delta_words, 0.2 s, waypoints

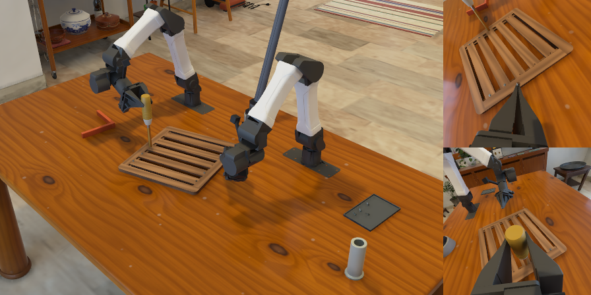R -263 837 1607, 60 40 -69, -75 0 -66, 31. L -13 954 1447, -51 69 52, 86 40 32, 1. Camera 1026, -1 54 84, 100 2 0

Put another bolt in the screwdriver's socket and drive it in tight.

R right 0 close 10 L right 0 close 1
